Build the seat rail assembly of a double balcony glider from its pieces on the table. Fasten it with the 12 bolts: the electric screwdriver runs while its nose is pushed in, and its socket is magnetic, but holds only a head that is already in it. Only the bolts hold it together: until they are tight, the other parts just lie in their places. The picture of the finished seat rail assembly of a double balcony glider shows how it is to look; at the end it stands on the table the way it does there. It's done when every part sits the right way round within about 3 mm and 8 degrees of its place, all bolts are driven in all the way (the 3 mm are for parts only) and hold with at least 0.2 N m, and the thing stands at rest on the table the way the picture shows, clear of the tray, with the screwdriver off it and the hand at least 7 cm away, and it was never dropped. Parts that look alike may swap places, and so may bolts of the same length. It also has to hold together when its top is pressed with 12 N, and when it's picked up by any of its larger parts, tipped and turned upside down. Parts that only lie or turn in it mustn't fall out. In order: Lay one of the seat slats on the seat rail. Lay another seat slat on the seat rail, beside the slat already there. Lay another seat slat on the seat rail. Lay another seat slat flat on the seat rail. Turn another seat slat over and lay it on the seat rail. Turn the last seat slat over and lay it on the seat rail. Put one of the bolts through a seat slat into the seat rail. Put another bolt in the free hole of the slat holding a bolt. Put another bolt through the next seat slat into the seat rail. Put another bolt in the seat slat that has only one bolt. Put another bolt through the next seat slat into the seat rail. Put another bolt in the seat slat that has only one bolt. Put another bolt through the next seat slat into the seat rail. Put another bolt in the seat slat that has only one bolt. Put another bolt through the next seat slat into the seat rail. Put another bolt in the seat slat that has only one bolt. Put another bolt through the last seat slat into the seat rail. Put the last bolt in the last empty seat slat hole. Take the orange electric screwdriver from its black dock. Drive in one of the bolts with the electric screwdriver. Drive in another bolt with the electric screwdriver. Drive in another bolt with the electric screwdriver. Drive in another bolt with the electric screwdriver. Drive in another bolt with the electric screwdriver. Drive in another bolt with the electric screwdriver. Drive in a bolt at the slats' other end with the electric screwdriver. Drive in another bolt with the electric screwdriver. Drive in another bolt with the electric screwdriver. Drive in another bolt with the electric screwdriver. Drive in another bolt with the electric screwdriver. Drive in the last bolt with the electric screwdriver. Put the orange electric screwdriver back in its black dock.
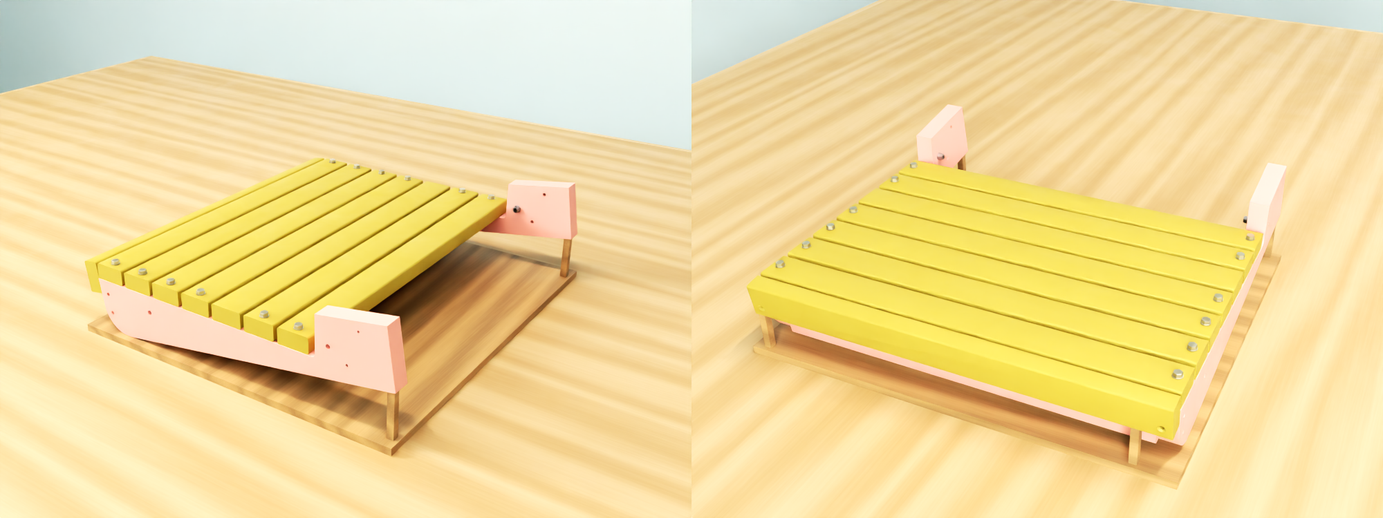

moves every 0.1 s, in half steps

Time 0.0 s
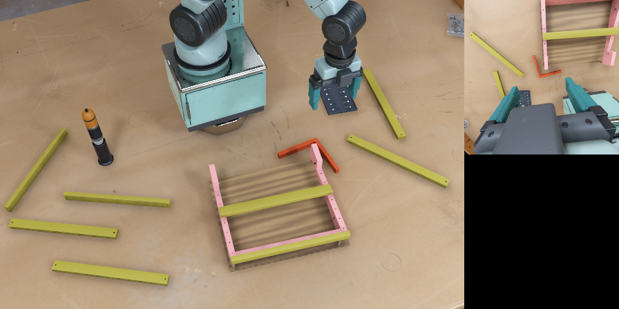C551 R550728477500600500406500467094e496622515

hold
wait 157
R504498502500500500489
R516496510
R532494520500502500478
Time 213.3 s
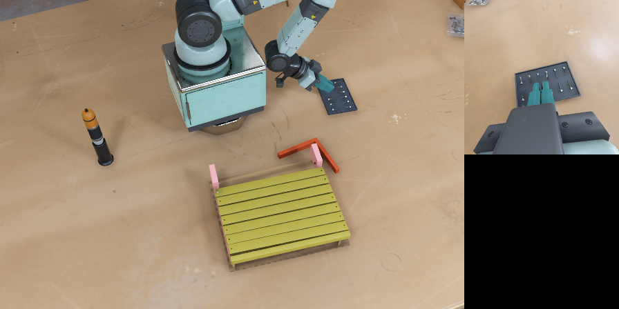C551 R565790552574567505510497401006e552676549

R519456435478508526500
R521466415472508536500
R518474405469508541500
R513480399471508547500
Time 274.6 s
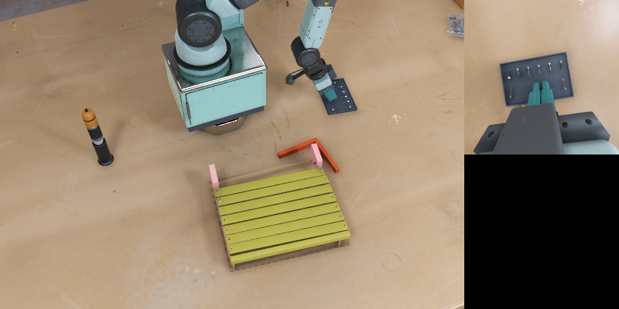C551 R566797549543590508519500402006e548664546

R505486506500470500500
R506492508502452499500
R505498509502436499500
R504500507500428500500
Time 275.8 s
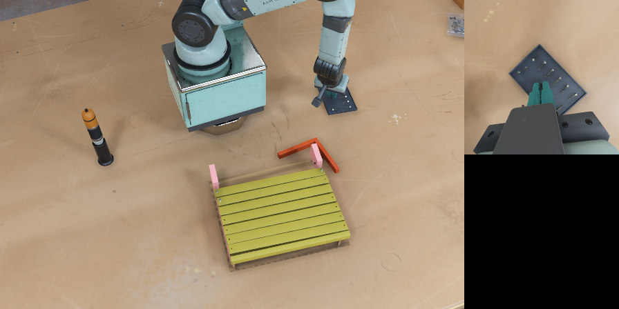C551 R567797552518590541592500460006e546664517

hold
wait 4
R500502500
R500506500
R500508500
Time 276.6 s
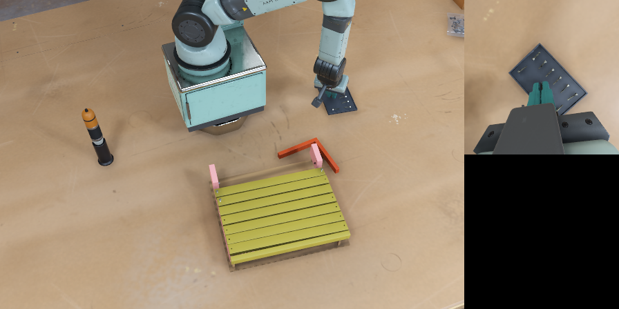C551 R566798551517590541592500461006e546665517

R501508502
R503506500
R502502499500500500506
hold
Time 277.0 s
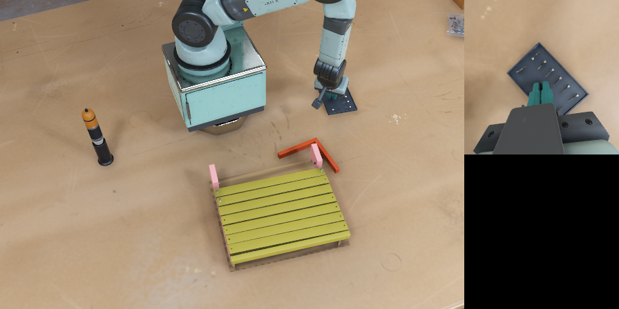C551 R567799551517590541592500461006e547666517

hold
hold
hold
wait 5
Re492508462
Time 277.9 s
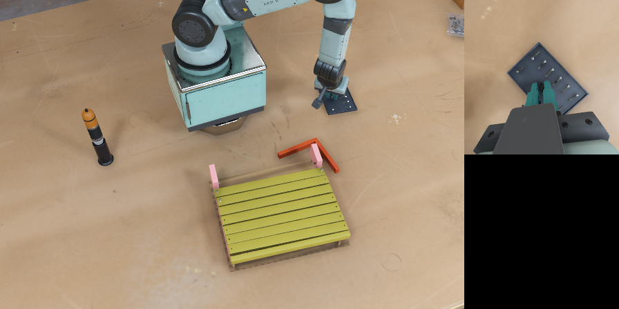C551 R567799551517590541592500461012e547666517

hold
hold
hold
R500496500
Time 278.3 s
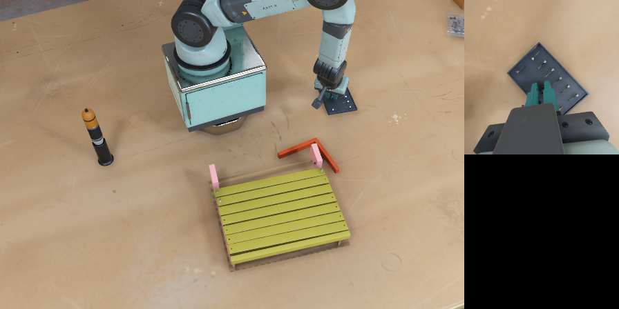C551 R567799551517590541592500461012e546667512

R500482500
R500466500
R503450503496500501500
R505448509491500505500
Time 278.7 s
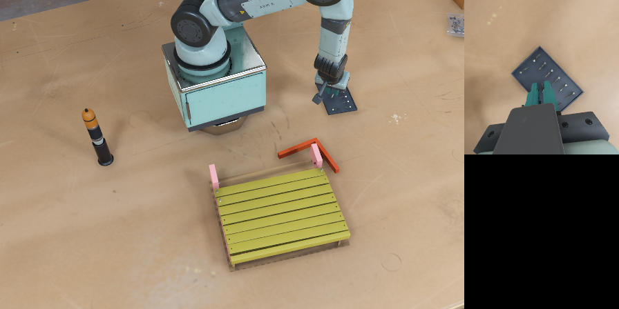C551 R567792552517590540592500461012e542661510

R510464518484500508500
R509488521478500511500
R505504519481500508500
R503512510490500503500
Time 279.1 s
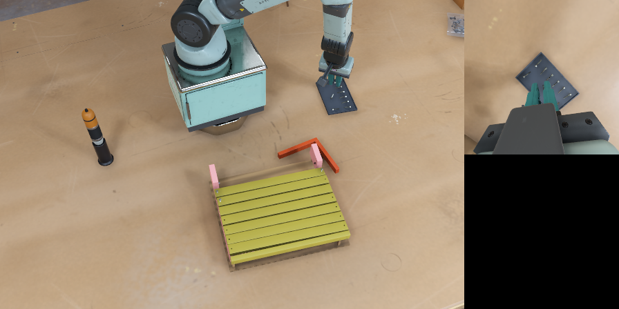C551 R568788555511596527592500461012e541657514

R503508503496500501500
hold
hold
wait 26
R500502500
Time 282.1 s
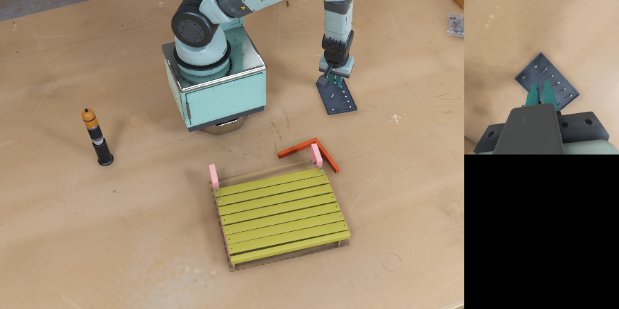C551 R569789556511596526592500461012e542657517

R499502498506500498500
R499504496513500494500
R498506494522500489500
R496508493527500488500
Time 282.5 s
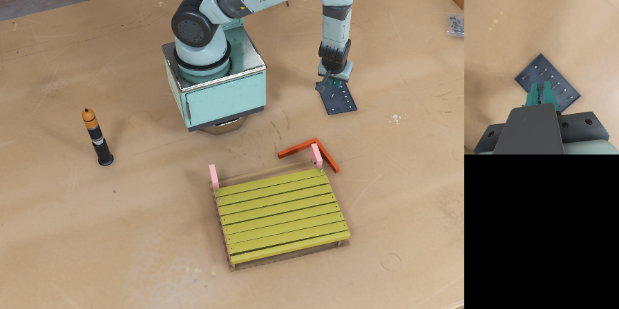C551 R568790555516592537592500461012e542658516

R495508491530500489500
R497506490531500487500
R497506490533500486500
R495506491530500486500
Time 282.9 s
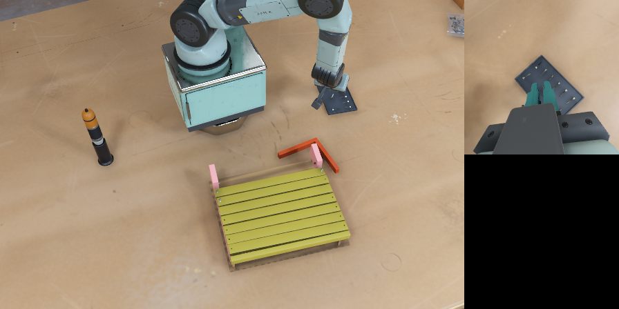C551 R567792553524579556592500461012e542665503

R495506491528500487500
R496506493527500488500
R498508494521500491500
R498512494516500494500
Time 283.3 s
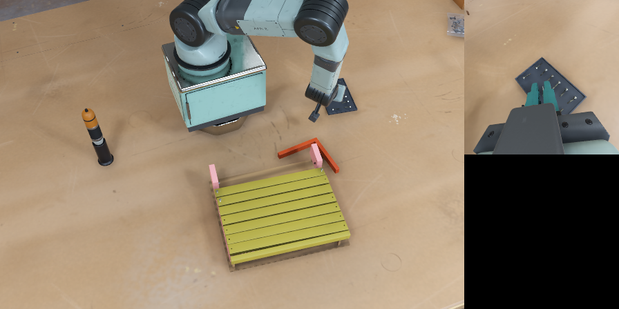C551 R567793551529567569592500461012e540675491

R499514496
R499516498504500499500
R500510500
hold
